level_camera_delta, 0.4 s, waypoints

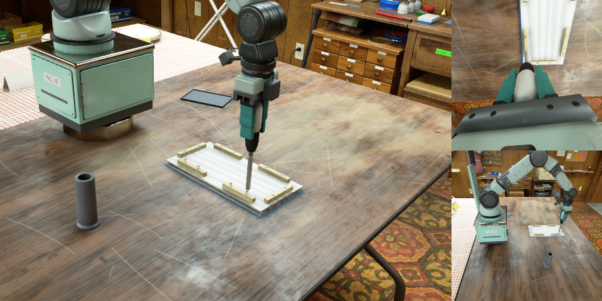R 79 470 1010, 0 100 -1, 56 1 83, 35. Camera 655, 2 46 89, 100 -5 0

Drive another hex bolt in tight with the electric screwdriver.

R499502501500500500490
